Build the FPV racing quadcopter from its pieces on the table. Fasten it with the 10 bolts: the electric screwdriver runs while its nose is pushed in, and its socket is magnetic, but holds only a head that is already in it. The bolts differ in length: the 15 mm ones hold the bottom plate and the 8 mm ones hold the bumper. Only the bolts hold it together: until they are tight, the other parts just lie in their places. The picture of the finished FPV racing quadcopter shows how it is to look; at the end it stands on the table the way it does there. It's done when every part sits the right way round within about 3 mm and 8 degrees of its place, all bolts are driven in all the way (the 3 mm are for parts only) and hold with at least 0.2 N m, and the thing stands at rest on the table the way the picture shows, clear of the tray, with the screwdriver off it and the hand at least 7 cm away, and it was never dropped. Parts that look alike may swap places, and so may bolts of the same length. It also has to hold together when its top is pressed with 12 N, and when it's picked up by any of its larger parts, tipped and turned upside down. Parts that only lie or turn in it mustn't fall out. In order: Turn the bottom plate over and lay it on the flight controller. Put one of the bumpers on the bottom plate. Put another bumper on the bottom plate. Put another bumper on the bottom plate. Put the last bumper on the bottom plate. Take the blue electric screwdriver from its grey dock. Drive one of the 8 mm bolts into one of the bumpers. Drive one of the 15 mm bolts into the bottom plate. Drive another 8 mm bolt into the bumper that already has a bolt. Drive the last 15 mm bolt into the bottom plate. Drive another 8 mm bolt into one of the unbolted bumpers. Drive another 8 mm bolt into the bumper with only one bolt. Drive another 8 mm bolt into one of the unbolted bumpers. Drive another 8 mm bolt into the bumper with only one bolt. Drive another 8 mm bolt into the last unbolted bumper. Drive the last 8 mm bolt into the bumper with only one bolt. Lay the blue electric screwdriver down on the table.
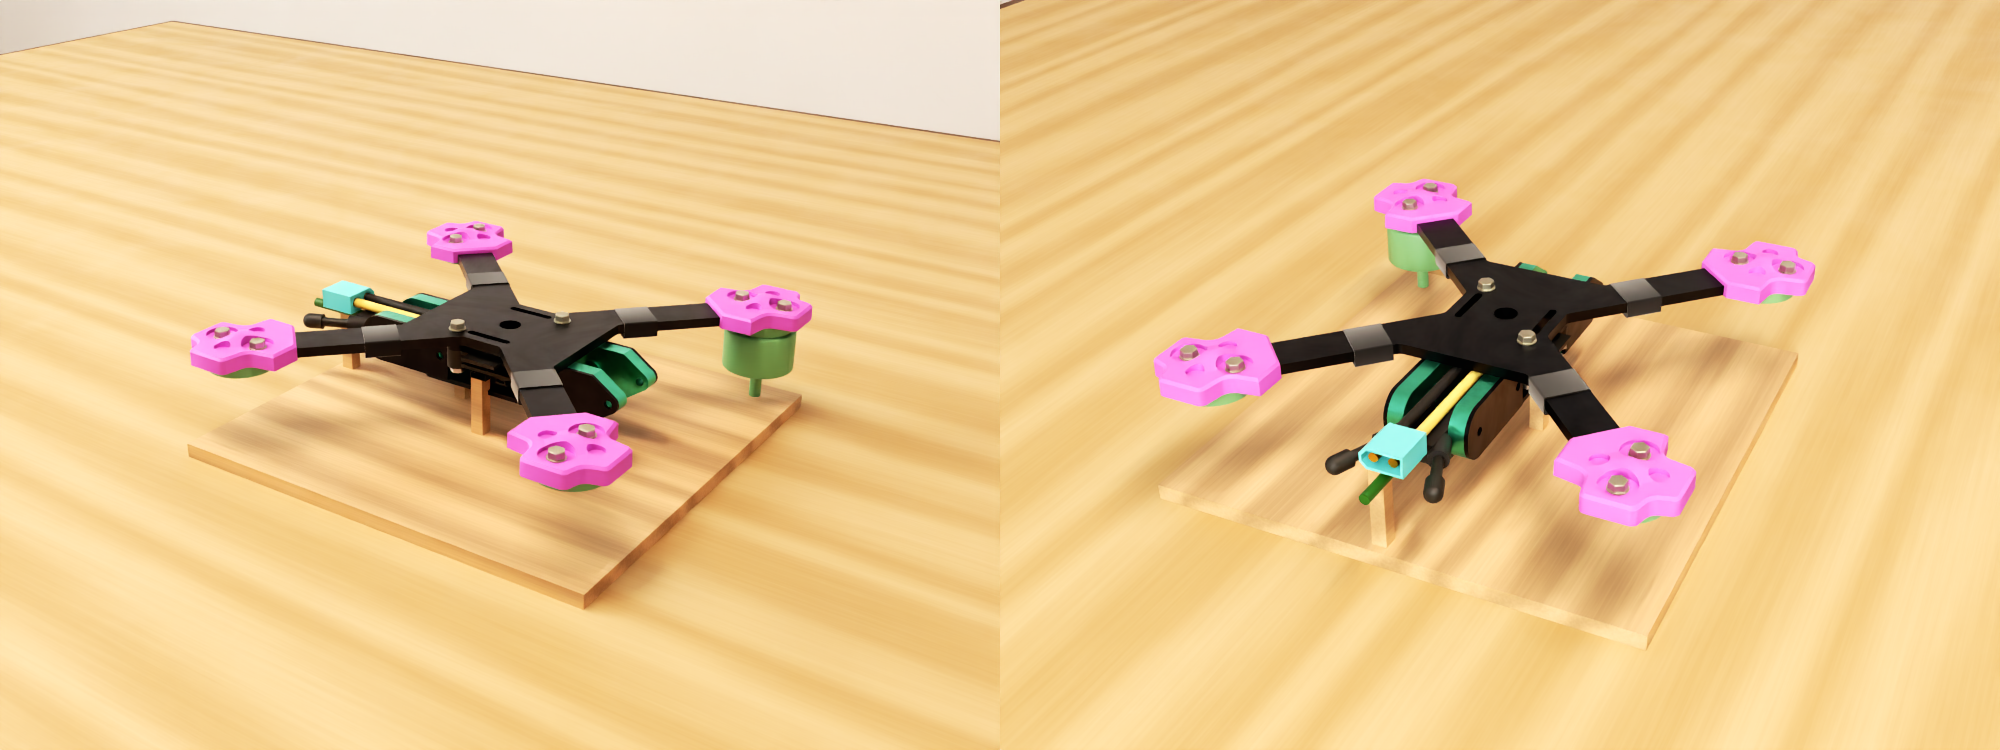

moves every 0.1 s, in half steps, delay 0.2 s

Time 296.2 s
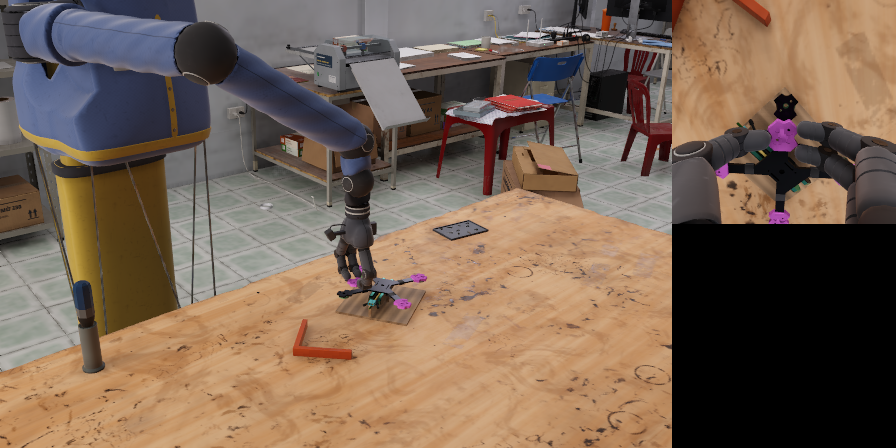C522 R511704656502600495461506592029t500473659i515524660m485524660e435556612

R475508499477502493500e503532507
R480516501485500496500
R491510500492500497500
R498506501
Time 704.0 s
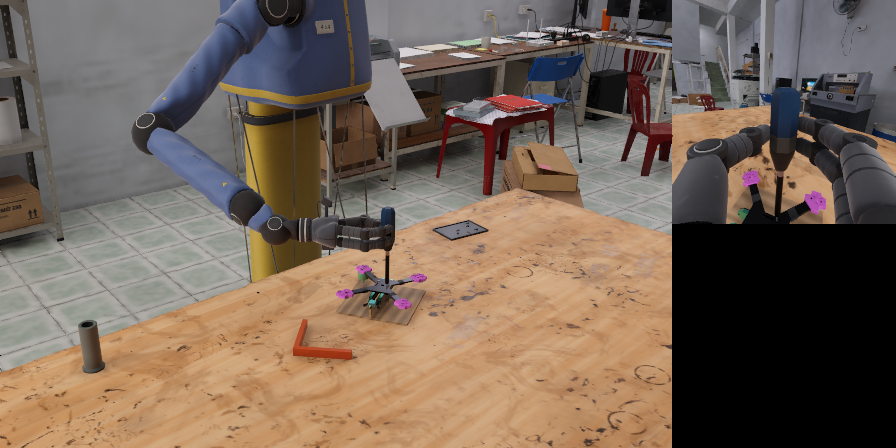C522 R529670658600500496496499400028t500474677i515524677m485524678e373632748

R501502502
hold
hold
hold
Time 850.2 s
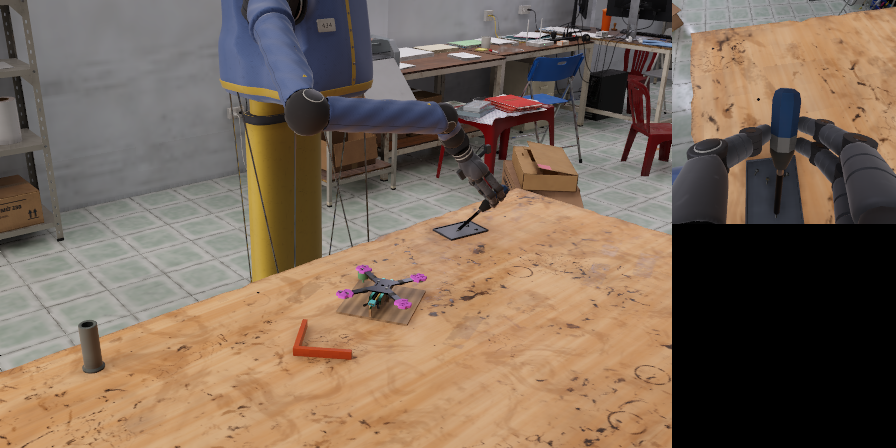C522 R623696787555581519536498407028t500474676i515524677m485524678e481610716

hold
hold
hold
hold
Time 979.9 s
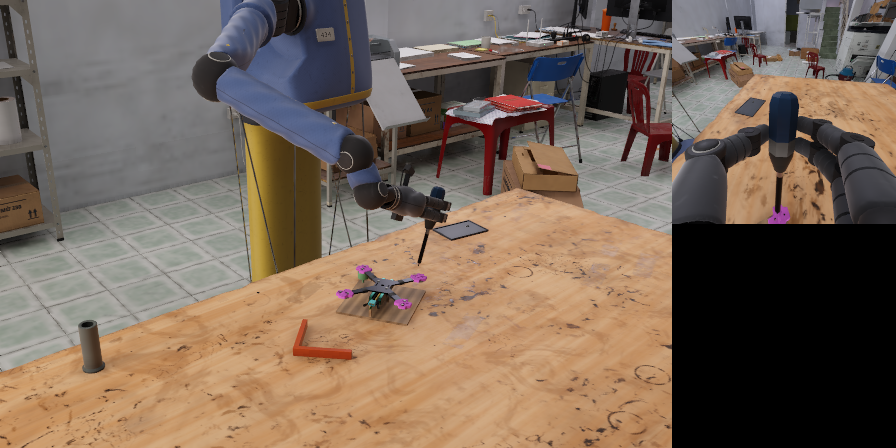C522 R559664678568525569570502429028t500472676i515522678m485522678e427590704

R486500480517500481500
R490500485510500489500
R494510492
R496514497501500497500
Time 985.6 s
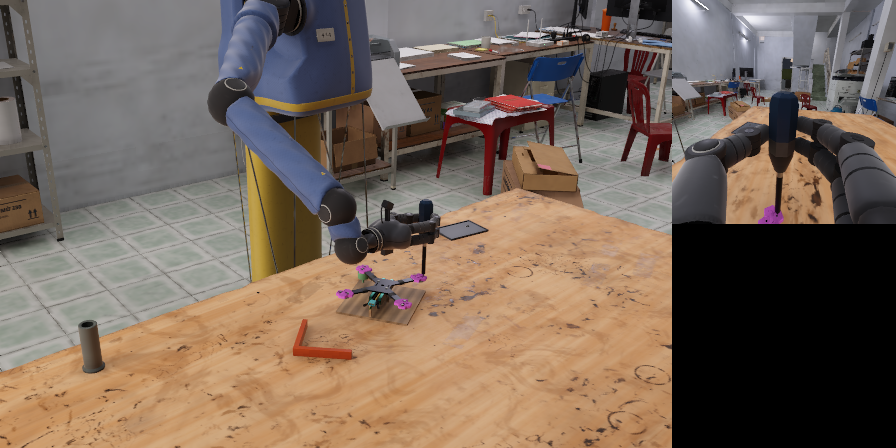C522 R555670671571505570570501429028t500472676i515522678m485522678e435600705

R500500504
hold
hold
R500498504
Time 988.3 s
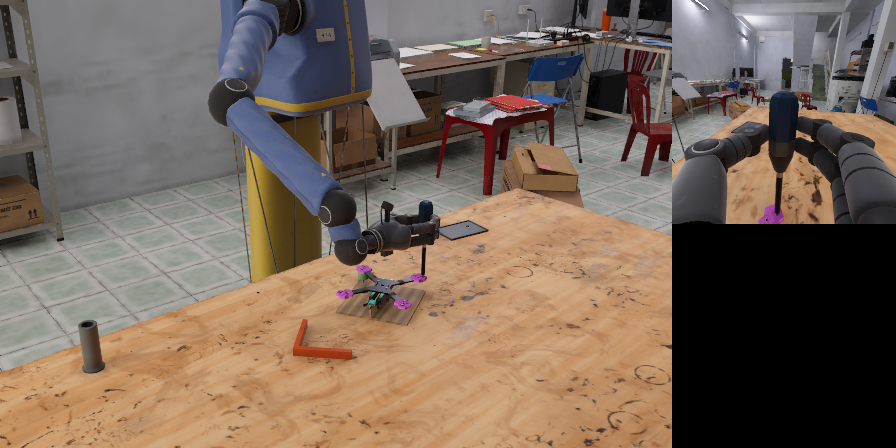C522 R555670671571505570570500429028t500472676i515522678m485522678e435601706

hold
hold
hold
hold
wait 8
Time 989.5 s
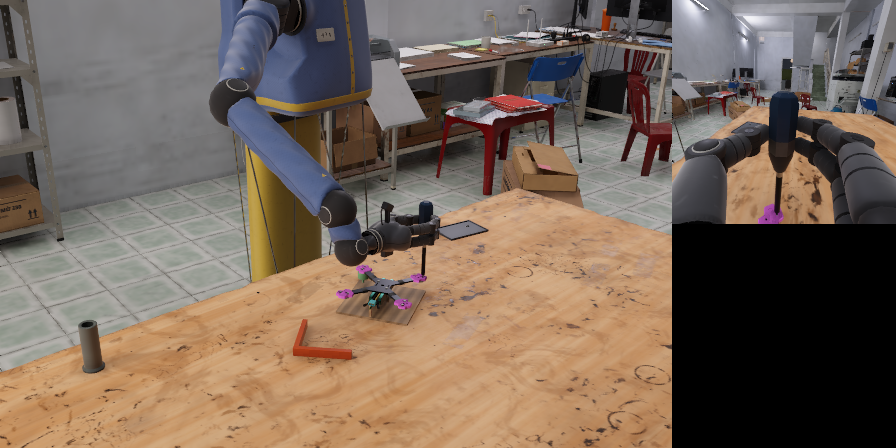C522 R555670671571505570570501429028t500472676i515522678m485522678e435601706

R500498504
R500494504
R500492504
hold
R497494504
hold
R500498504
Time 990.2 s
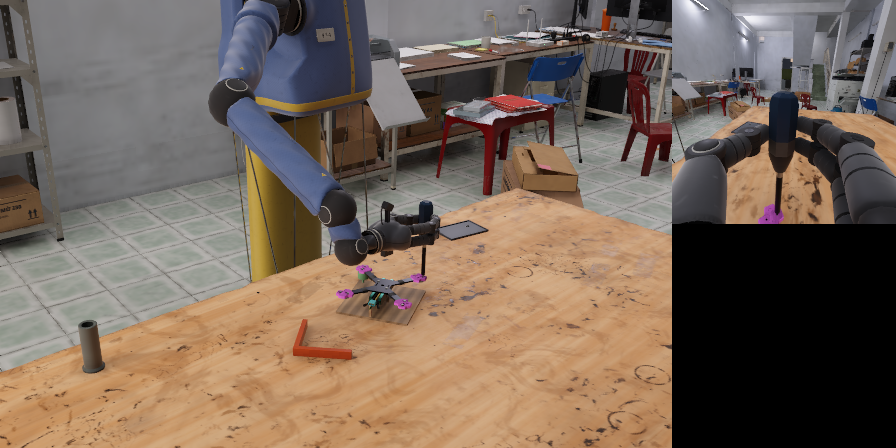C522 R555670671571505570570501429028t500472676i515522678m485522678e435601706

hold
R500500504
Re504506500
hold
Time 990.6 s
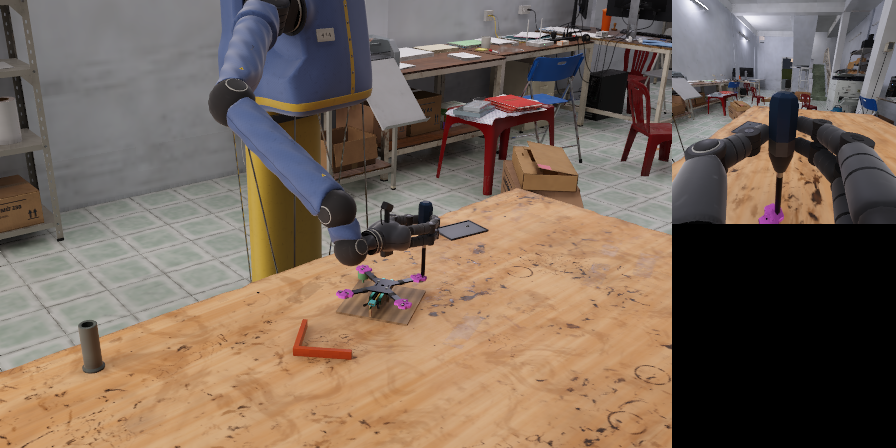C522 R555671671571505570570501429028t500472676i515522678m485522678e435601706

hold
R500494504500502500500
hold
hold
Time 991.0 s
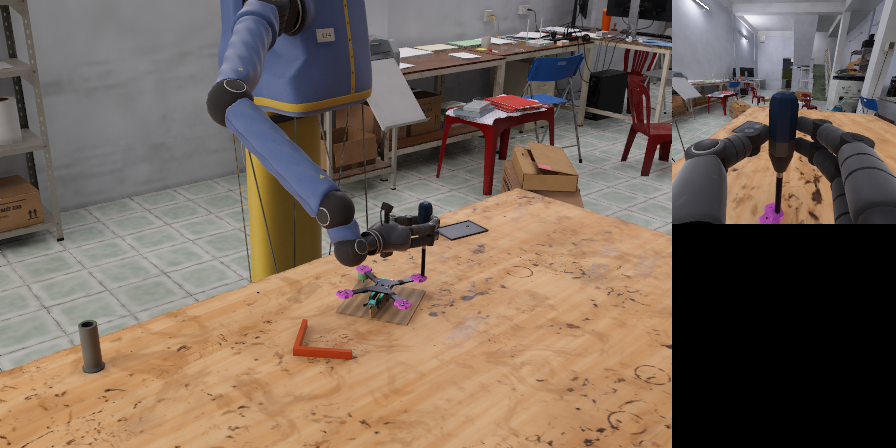C522 R554671671571505570570500429028t500472676i515522678m485522678e433601706

hold
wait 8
R501500502
R501506502
R500508504
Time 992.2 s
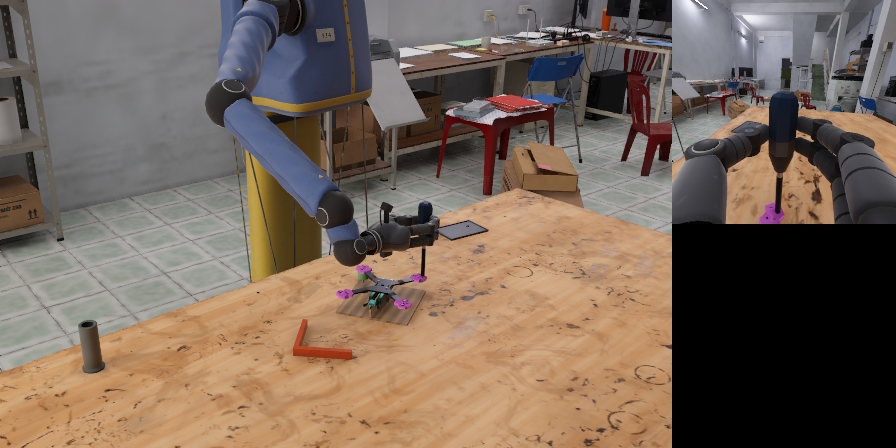C522 R554671671571505570570500429028t500472676i515522678m485522678e433602706

R498510505
hold
hold
R499502503
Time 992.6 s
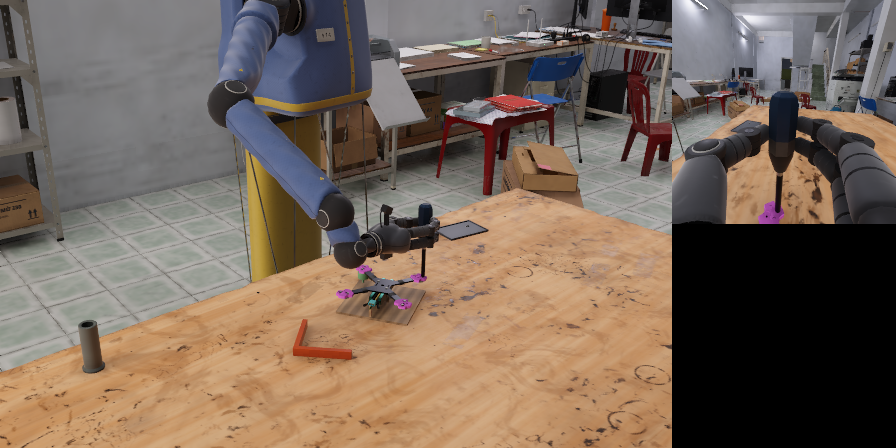C522 R555672671571505570570500429028t500472676i515522678m485522678e434602706

hold
R500504504
hold
hold
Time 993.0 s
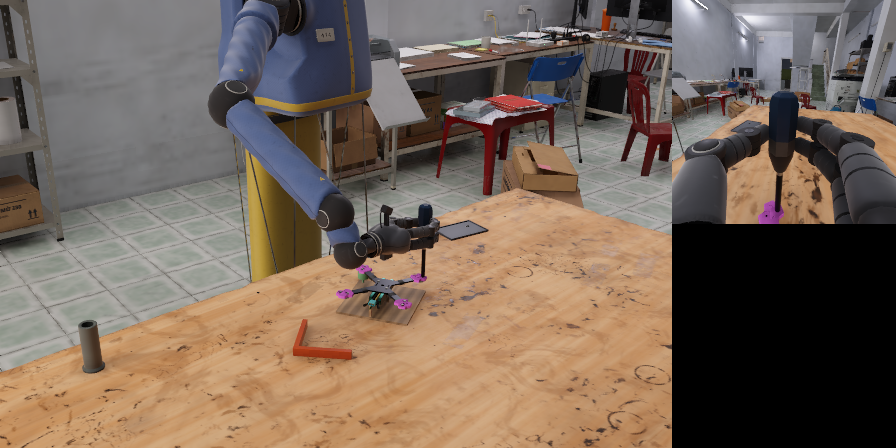C522 R555673671571505570570500429028t500472676i515522678m485522678e435602706

hold
hold
hold
hold
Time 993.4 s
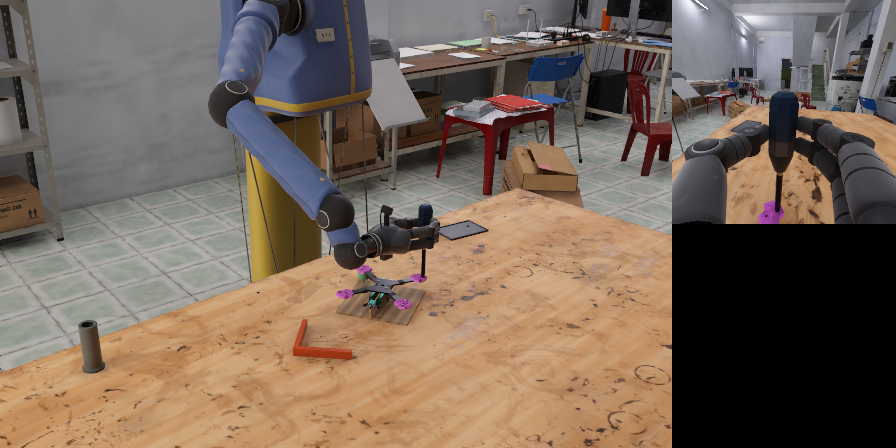C522 R555673671571505570570500429028t500472676i515522678m485522678e435602706

R500504504
hold
hold
hold
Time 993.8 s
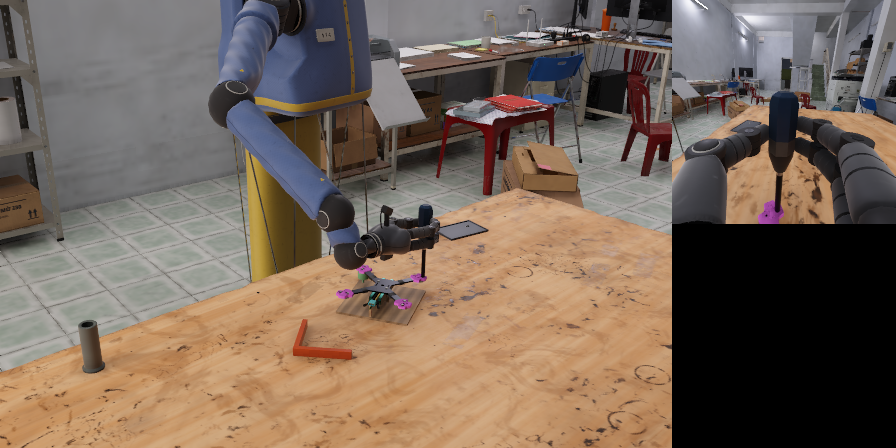C522 R555673671571505570570500429028t500472676i515522678m485522678e435602706

hold
hold
R498504505
hold
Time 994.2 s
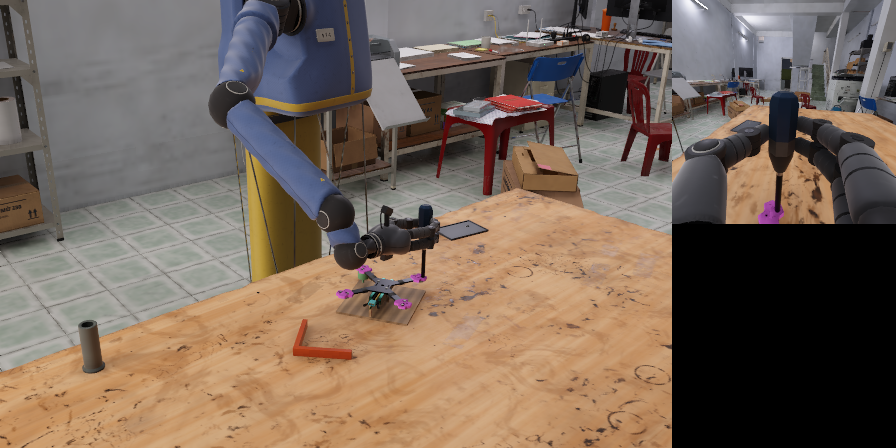C522 R555673671571505570570500429028t500472676i515522678m485522678e435602706

hold
hold
R499504503
hold
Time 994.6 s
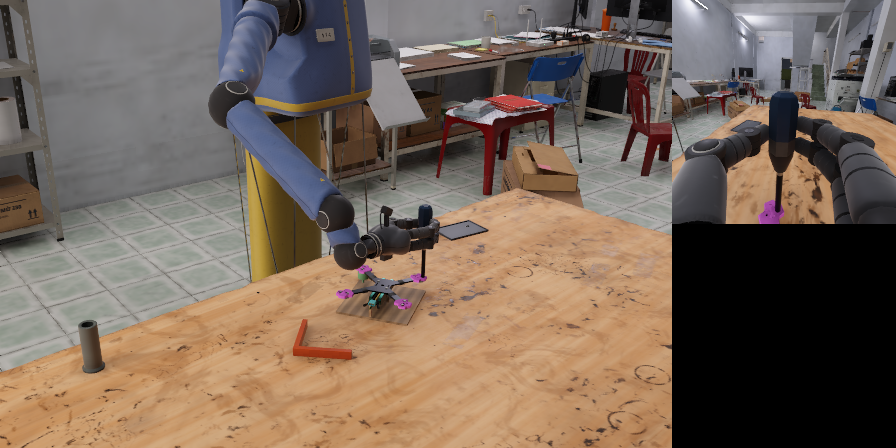C522 R555673671571505570570500429028t500472676i515522678m485522678e435603706

hold
hold
hold
R500504504
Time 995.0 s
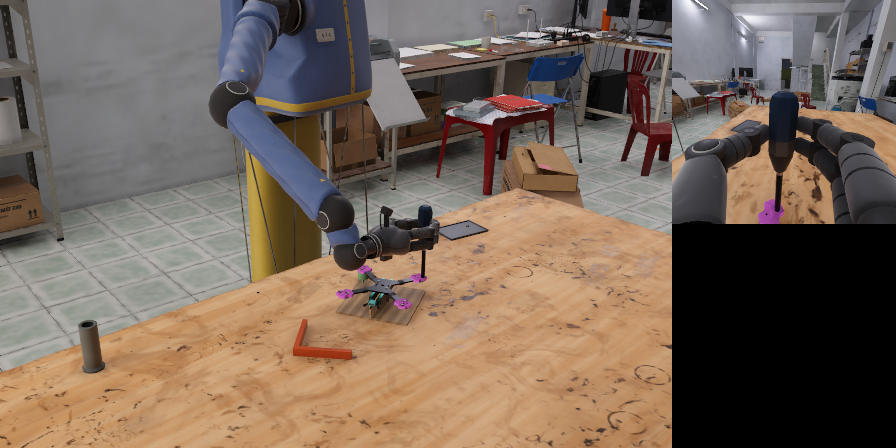C522 R554673671571505570570500429028t500472676i515522678m485522678e435603706

Rt500522492i500480492
Ri500478491m500477491
Rm500479492
Ri500480492
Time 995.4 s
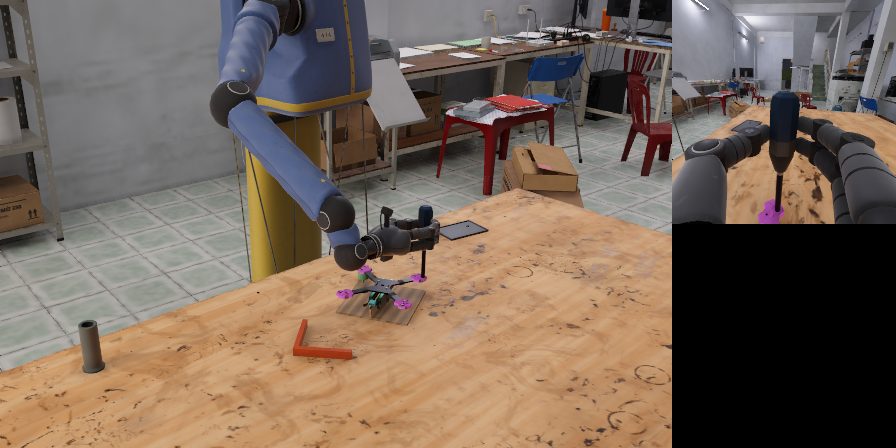C522 R555673671571505570570501429028t500472676i515522678m485523678e436603706

Rm500480492
hold
hold
Re565502497
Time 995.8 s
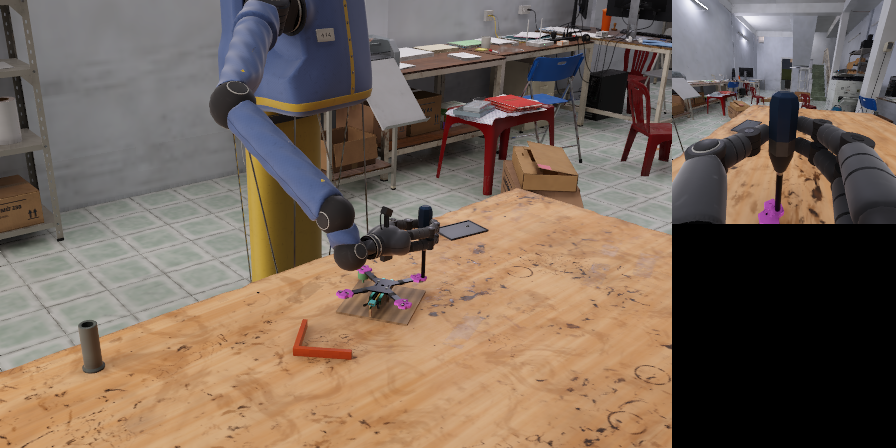C522 R555673671571505570570500429028t500472676i515522678m485522678e435603706

R502500508497500504500
R510494511495500507500
R512490516488500512500
R520492528482498518500
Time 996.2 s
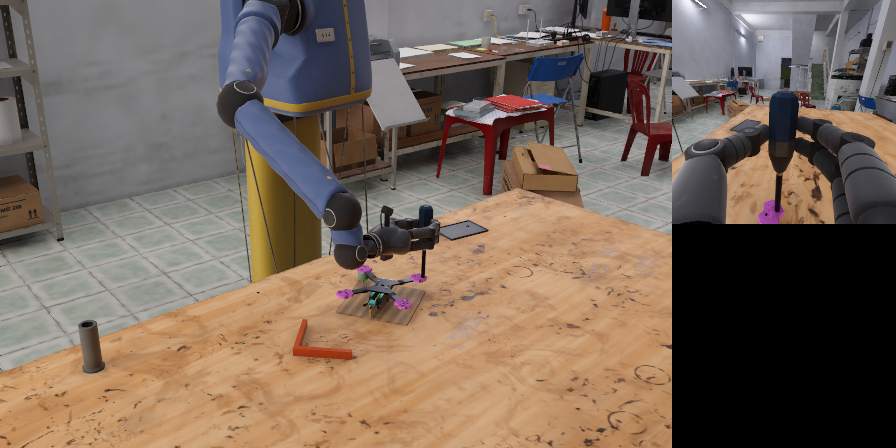C522 R556673672571509569570501428028t500472676i515522678m485522678e440602705

R525494534477498522500
R532498538475500526500
R534502539474500528500
R533504535473500526500
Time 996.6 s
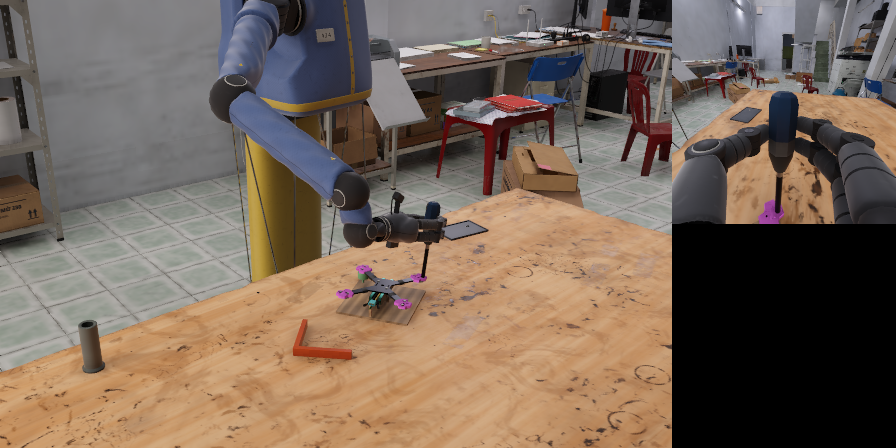C522 R562673678568531567570501429028t500472676i515522678m485522678e434597705

R531500532477500522500
R522494527484500517500
R518482523490500511500
R515466517494500505500
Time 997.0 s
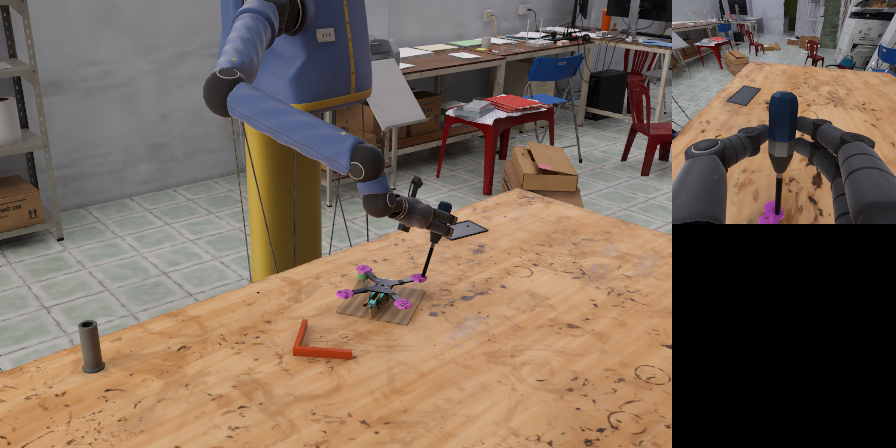C522 R567674684561550561570501429028t500472676i515522678m485522678e432594704

R511466514
R504476509
hold
hold
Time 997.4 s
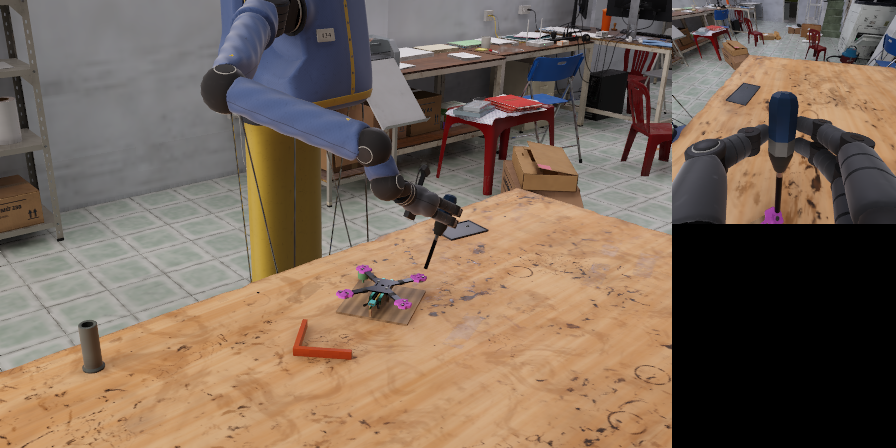C522 R569670686561552560570501429028t500472677i515522678m485522678e431591703

hold
hold
R500496504
hold
hold
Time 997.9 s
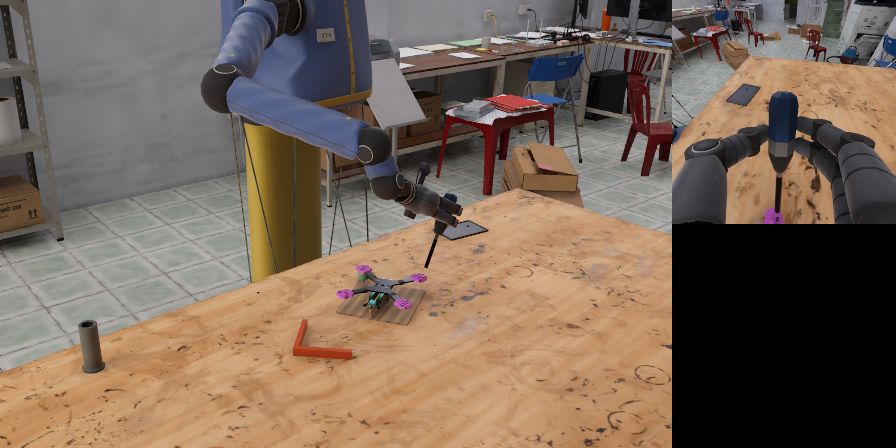C522 R569670686561552560570501429028t500472677i515522678m485522678e431591703

hold
hold
hold
hold
hold
hold
Rm500481493
hold
hold
hold
hold
hold
hold
hold
hold
hold
hold
hold
hold
hold
hold
hold
hold
hold
hold
hold
hold
hold
hold
hold
hold
hold
hold
Rt500523491i500481493
hold
hold
hold
hold
hold
hold
hold
hold
hold
hold
hold
hold
hold
hold
hold
hold
hold
hold
hold
hold
hold
hold
hold
hold
hold
hold
Rt500524491
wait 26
R500494504
R503484505
R506474508
R512474521500498500500e510490497
R519480535498496501500
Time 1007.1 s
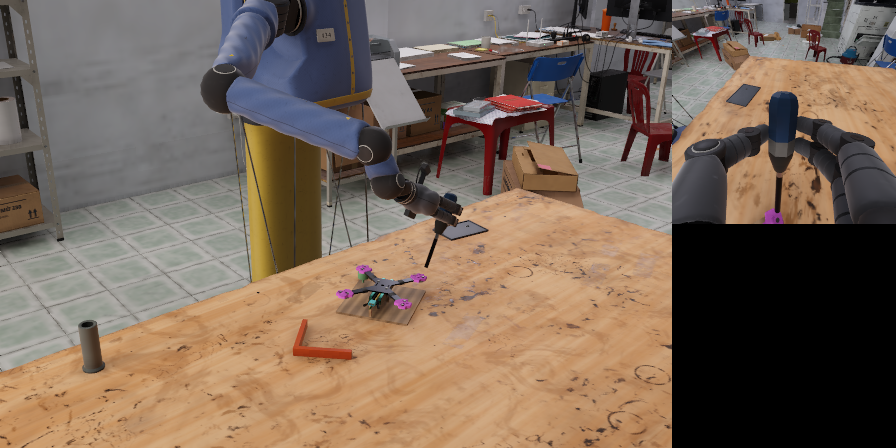C522 R570668686561552560570501429028t500472676i515522678m485522678e431591703

R522488536497488504500
R520492528494476505500
R524494526490462507500
R526496532488452508500
